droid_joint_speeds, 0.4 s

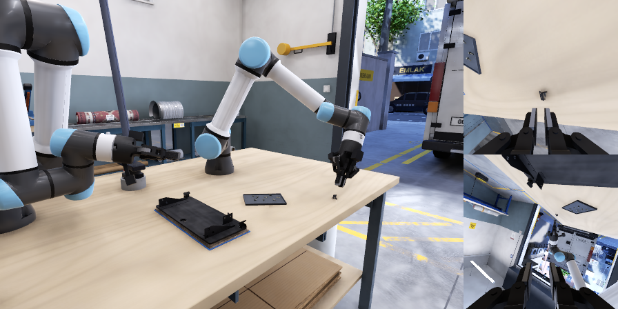R joints 10 26 148 250 42 -30, 407 -43 212, 52 84 -17, -83 45 -32, 24. L joints -35 27 100 110 63 -61, 638 535 68, 4 -52 -85, 38 80 -47, 10. Camera 1067 -408 379, -72 66 -22, 67 74 0

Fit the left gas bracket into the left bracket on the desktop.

[0.00, 0.00, 0.00, 0.00, 0.00, 0.00, 0.72, 0.00, 0.04, 0.00, 0.04, -0.02, 0.05, 0.88]
